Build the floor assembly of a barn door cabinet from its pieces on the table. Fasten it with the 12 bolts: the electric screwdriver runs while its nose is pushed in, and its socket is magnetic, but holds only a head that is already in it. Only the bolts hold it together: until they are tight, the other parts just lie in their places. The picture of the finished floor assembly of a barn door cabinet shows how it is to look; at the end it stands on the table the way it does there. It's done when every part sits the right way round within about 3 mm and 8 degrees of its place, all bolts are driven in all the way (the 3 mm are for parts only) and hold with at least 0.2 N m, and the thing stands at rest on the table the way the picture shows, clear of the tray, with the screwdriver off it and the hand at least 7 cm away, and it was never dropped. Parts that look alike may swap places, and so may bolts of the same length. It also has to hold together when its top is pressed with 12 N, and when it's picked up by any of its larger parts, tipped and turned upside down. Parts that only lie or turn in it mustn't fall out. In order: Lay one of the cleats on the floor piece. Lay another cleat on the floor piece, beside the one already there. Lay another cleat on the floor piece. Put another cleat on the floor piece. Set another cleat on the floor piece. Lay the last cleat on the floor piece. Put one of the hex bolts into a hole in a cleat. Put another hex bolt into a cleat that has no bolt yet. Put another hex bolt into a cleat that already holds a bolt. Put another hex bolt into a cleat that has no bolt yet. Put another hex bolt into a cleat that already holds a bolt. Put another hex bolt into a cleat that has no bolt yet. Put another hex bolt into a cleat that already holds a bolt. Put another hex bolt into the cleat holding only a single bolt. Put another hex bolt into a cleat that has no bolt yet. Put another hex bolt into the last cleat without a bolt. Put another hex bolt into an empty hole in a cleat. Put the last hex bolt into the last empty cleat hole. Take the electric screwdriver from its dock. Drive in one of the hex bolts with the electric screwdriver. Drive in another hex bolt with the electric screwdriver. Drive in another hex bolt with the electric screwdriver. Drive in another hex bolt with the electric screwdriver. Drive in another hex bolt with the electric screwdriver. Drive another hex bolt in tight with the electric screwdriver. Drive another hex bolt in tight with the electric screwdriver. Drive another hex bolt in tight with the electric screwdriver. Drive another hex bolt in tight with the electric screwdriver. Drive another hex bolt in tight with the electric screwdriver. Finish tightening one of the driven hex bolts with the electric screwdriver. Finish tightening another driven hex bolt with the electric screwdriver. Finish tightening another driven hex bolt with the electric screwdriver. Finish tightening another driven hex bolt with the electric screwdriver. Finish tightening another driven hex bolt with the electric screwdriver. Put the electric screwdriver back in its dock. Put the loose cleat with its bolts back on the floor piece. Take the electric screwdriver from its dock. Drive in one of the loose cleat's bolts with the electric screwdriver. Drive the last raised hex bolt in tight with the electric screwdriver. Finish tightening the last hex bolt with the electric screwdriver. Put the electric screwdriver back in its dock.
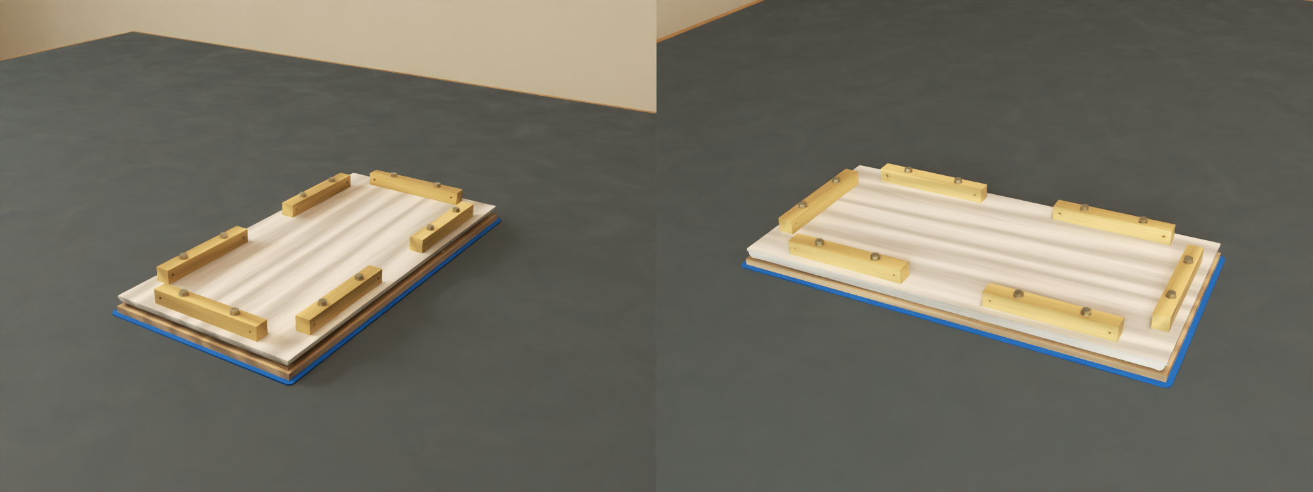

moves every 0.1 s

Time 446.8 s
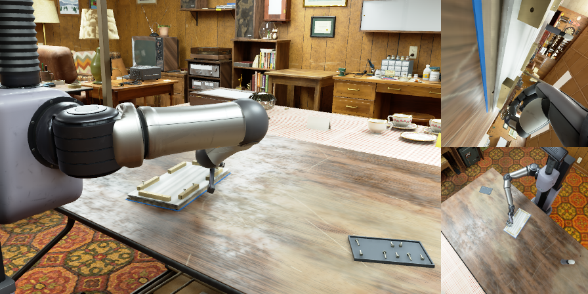C516 R499595551559541570424498565000t515534590i516545592m506536559r492534552e510540444

R499500499503500498500
hold
hold
hold
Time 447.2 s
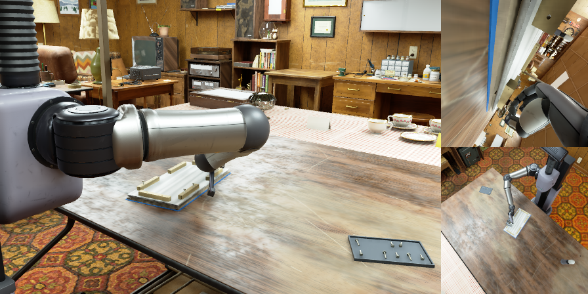C516 R499595551559538571424498565000t515534590i516545592m506536559r492534552e511541443

R499499500
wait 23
R499500500
R499501500
R499502500
R499502500
R499502500
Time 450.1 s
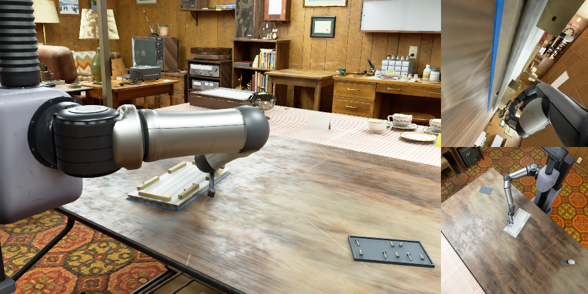C516 R499596551559538571424498565000t515534590i516545592m506536559r492534552e511542443

R499503499
R499503499
R499503499
hold
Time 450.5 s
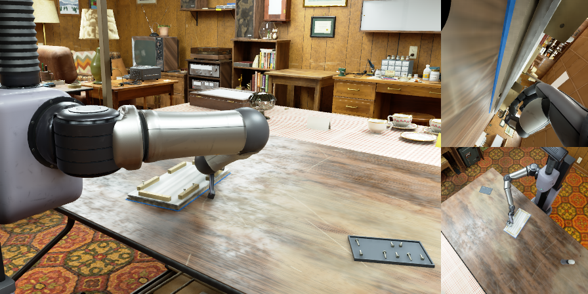C516 R499597551559538571424498565000t515534590i516545592m506536559r492534552e511543443

hold
hold
hold
Rt500501500
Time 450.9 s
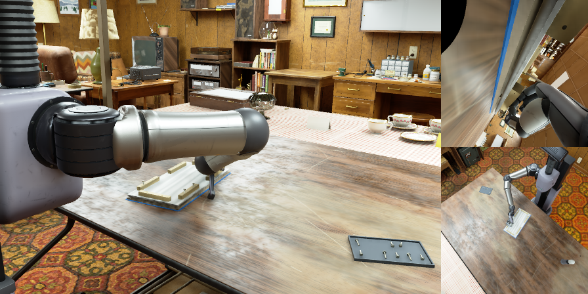C516 R499597551559538571424498565000t515534590i516545592m506536559r492534552e511543443

hold
hold
hold
hold
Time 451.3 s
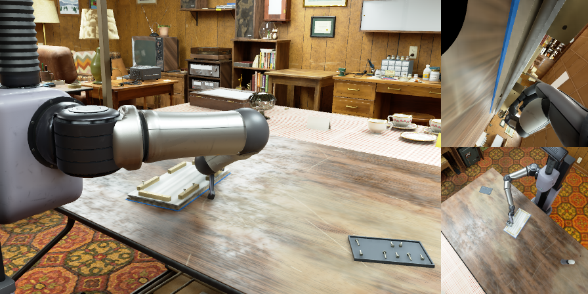C516 R499597551559538571424498565000t515534590i516545592m506536559r492534552e511543443

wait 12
R499498501
R499497501
R499494501498502501500
R499492500496503503500
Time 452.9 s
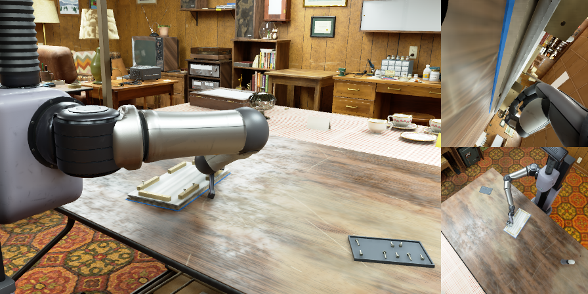C516 R499597551559539571424498565000t515534590i516545592m506536559r492534552e510542443

R499490500492505506500
R499489500488507509500e491464512
R499488498485508511500
R500488496483508513500
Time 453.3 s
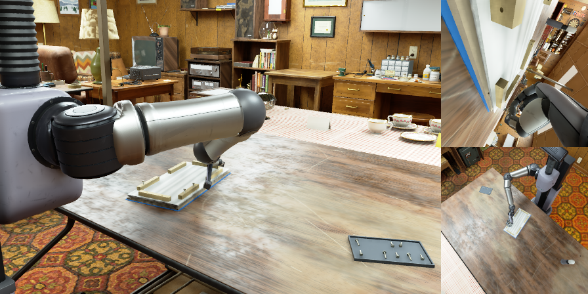C516 R499594551560550562429499570000t515534590i516545592m506536559r492534552e508533446

R501488492482506515500
R503488489483505517500
R504489484483505518500
R506491478484505518500
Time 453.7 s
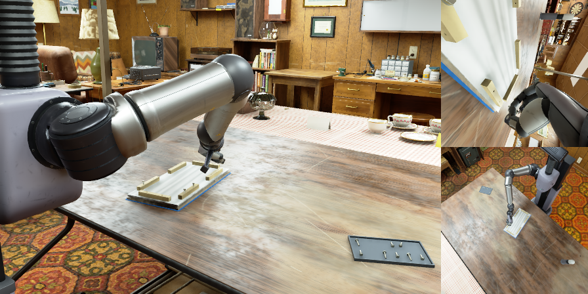C516 R499592548554568550432500574000t515534590i516545592m506536559r492534552e502517450

R507494473484505518500
R509496469484505518500
R510497466484505519500
R510497465484505519500
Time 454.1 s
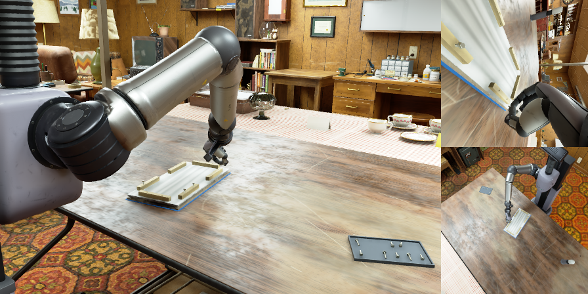C516 R502591538539586532436500577000t515534590i516545592m506536559r492534552e496506450

R509498465484505519500e483479501
R509500466485505519500
R507504471485505519500
R507508476485505519500
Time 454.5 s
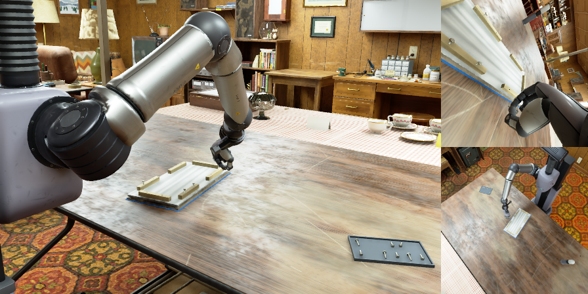C516 R504592527521596516441500581000t515534590i516544591m506536559r492534552e492501450

R505513483485504520500e497513515
R504518488486504520500
R503521492486504520500
R502522494487505520500
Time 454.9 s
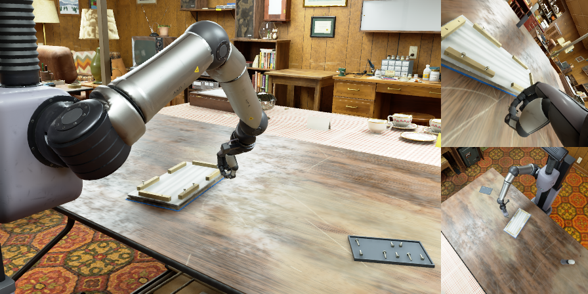C516 R505597521500600500445500583000t515534590i516544591m506536559r492534552e492506454

R502521495488504518500
R501520496490504515500i500499500
R501517497493502510500
R500514498
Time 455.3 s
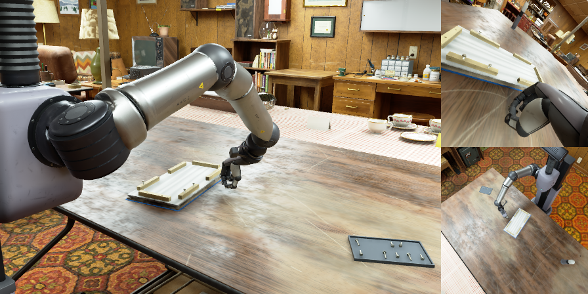C516 R505603520482598489448500585000t515534590i516544592m506536559r492534552e494516458

R500510499i500499499
R499507499t500501500
hold
R499501500500500500500
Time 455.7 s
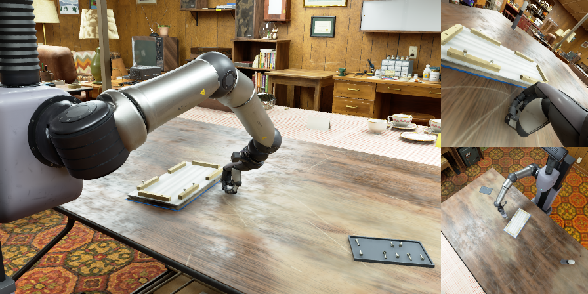C516 R505606519480597488448500586000t515534590i516544591m506536559r492534552e495519458

hold
hold
hold
hold
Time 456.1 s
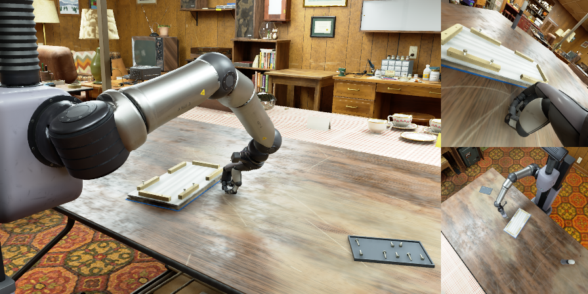C516 R505606519480597488448500586000t515534590i516544591m506536559r492534552e495519459

hold
hold
Rt500499500i500501500
Rt500498500i500502500
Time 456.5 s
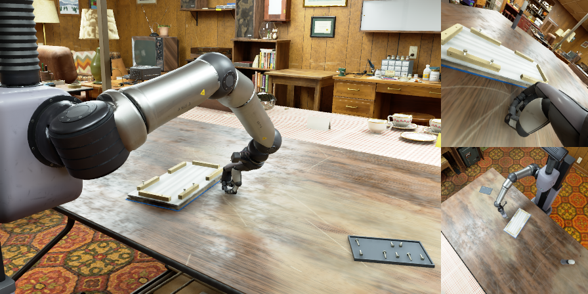C516 R505606519480597488448500586000t515534590i516545591m506536559r492534552e495519459

Rt500496500i500504500
Rt500497500m500500501r500500501
Rm500500502r500500502
Rm500500503
Rt500499500r500500502
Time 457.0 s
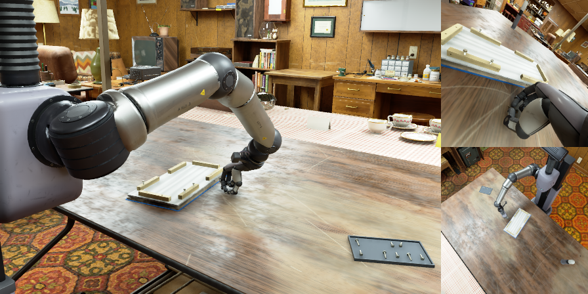C516 R505606519480597488448500586000t515531590i516548591m506536562r492534554e495519459

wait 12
R500499500
hold
R501500500
hold
R501501500
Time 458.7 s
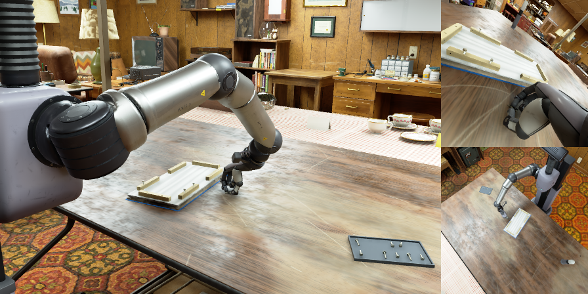C516 R505606520480597487448500586000t515530590i516548591m506536562r492534555e495519459

hold
R500500501i499501500
Rt499500501
R500500501
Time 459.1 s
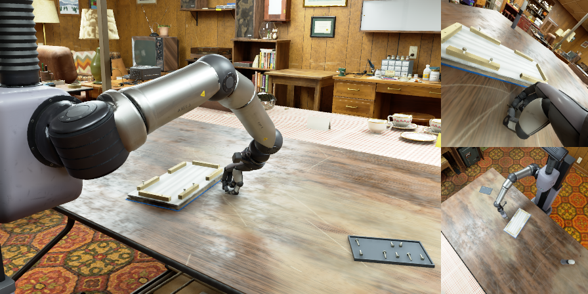C516 R506606520480597488448500586000t515530590i515549591m506536562r492534555e495520459

Rt499502501i500497501
Rt499504500i500496500
Ri500495500
Rt500504500i501495499
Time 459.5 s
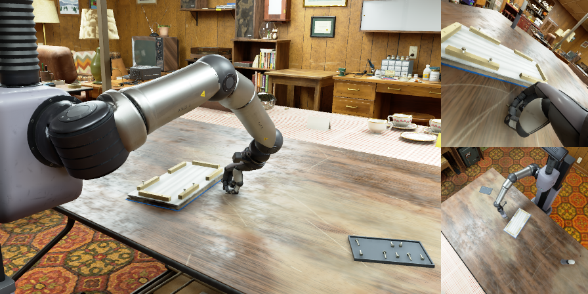C516 R506606520480597488448500586000t515533590i516545592m506536562r492534555e495520459

Rt500499500i500499500
Rt500500499i500499499m500500499r500500499
Rm500500498
Rr500500498
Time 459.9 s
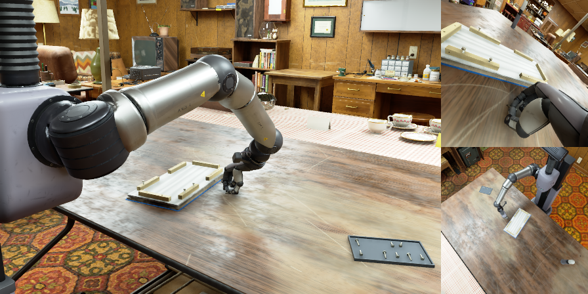C516 R506606520480597488448500586000t515533590i516545591m506536561r492534554e495520459

Rt500501500m500500498
hold
hold
Rr500500499
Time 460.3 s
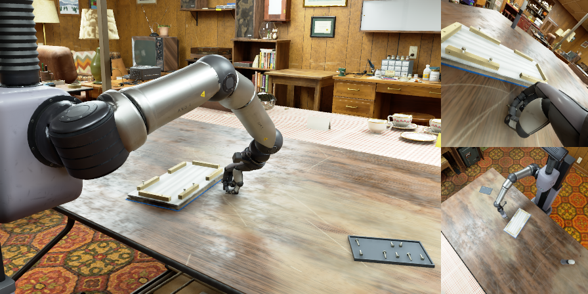C516 R506606520480597488448500586000t515533590i516545591m506536559r492534552e495520459

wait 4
R499498500
R499496500500501500500
R499491500501503498500
R499485500503506496500
